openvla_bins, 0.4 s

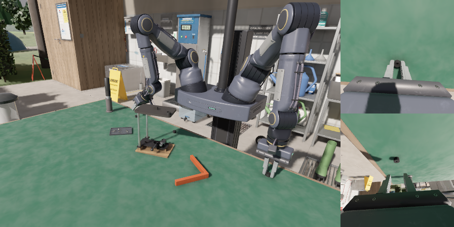R -212 -38 1250, -55 47 69, -66 26 -70, 35. L 377 225 771, -3 93 38, -75 -27 60, 17. Base. Camera 501, 3 -93 -37

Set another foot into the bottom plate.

128 128 128 128 128 128 80 120 110 126 128 128 128 0 128 128 128
